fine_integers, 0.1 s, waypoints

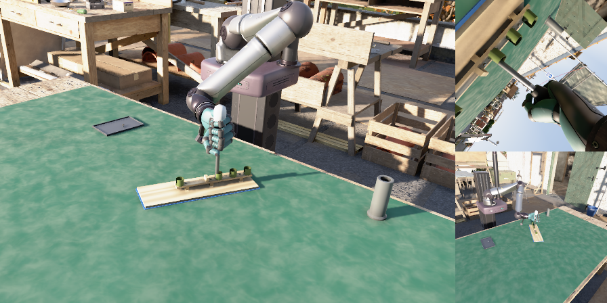R 565 313 144, 94 32 -6, -33 94 -8, 0, tips 35 65 103, 20 39 67, 5 37 67, -9 32 63, -22 31 60. Base. Camera 1290 919 604, -71 -54 -44, -62 78 5
56507,31335,14375,-3342,15978,1898,0,3505,6470,10250,1986,3879,6715,490,3743,6715,-947,3174,6332,-2182,3075,6048,0,0,0

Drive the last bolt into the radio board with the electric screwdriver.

55220,31883,15082,-3672,15171,1437,0,3383,6631,10094,2058,4572,5709,461,4544,5711,-1067,4212,5482,-2104,3940,4819,19,-41,3
